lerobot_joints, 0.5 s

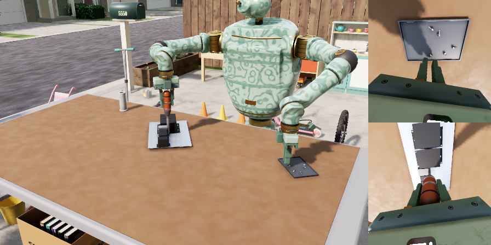R joints 95 45 -83 93 123 -113 40, 544 -248 169, 1 1 -100, -71 71 0, 35. L joints 104 43 -122 81 118 -71 -8, 556 318 35, 0 0 -100, 89 46 0, 12. Torso joints 265. Base. Camera 1736 634 662, -77 -51 -37, -54 84 -3
{"right_j1.pos": 95.3, "right_j2.pos": 45.2, "right_j3.pos": -83.2, "right_j4.pos": 93.3, "right_j5.pos": 123.1, "right_j6.pos": -113.0, "right_j7.pos": 39.8, "right_grip.pos": 32, "left_j1.pos": 103.8, "left_j2.pos": 43.3, "left_j3.pos": -122.4, "left_j4.pos": 80.5, "left_j5.pos": 118.0, "left_j6.pos": -71.4, "left_j7.pos": -8.3, "left_grip.pos": 11, "t1.pos": 264.9, "forward.pos": 0.0, "left.pos": 0.0, "turn_left.pos": 0.0}

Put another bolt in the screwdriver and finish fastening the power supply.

{"right_j1.pos": 94.1, "right_j2.pos": 45.1, "right_j3.pos": -83.0, "right_j4.pos": 92.9, "right_j5.pos": 121.9, "right_j6.pos": -111.9, "right_j7.pos": 38.8, "right_grip.pos": 0, "left_j1.pos": 103.7, "left_j2.pos": 43.2, "left_j3.pos": -122.4, "left_j4.pos": 80.3, "left_j5.pos": 118.1, "left_j6.pos": -71.5, "left_j7.pos": -8.4, "left_grip.pos": 11, "t1.pos": 264.7, "forward.pos": 0.0, "left.pos": 0.0, "turn_left.pos": 0.0}
